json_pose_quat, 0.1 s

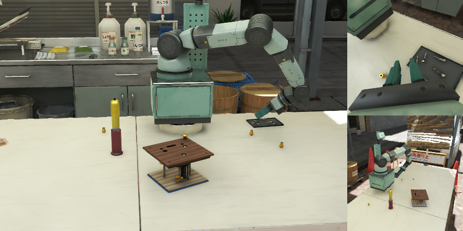R 43 352 67, -41 -63 -65, -79 60 -8, 26. Camera 1838 -210 707, -94 9 -33, 9 100 1
{"arm": {"position": [0.043, 0.352, 0.067], "rotation": [0.354, 0.388, -0.822, 0.219], "gripper": 0.026}}

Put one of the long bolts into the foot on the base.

{"arm": {"position": [0.015, 0.389, 0.056], "rotation": [0.315, 0.474, -0.775, 0.275]}}
